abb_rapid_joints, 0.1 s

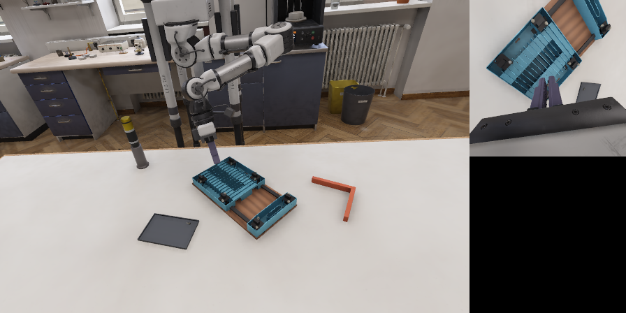R joints -82 96 100 137 114 79 -162, 625 129 107, 29 21 -93, 92 20 33, 6. Torso joints 633. Base. Camera 1260 263 573, -81 -9 -58, -6 99 -8
MoveAbsJ [-81.7,96.4,99.6,136.5,114.0,79.5,-162.3], vmax, fine, tool0;
g_MoveTo 6.1;
Set_torso [632.8];
Set_base [0.0,0.0,0.0];

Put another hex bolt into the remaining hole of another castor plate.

MoveAbsJ [-92.3,92.3,97.3,137.3,105.0,77.4,-165.1], vmax, fine, tool0;
g_MoveTo 0.1;
